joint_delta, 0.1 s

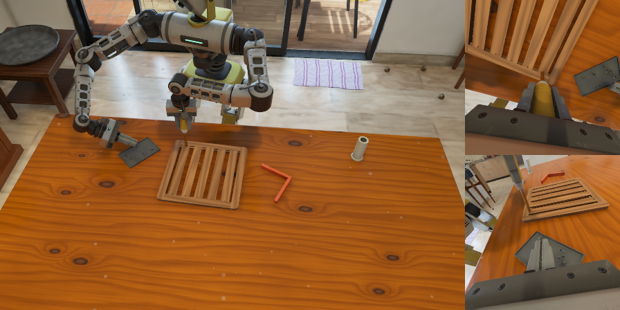R joints 65 46 -86 70 -36 72 -102, 458 -145 64, -23 85 -47, 97 26 1, 2. L joints 86 26 -87 112 -93 92 -74, 367 45 134, 1 -1 -100, 35 -94 1, 31. Torso joints 356. Base. Camera 1267 555 1171, -61 -21 -77, -32 95 0

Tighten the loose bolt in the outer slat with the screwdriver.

R500499500499500500500499 L497499495499497501498490 B500500500
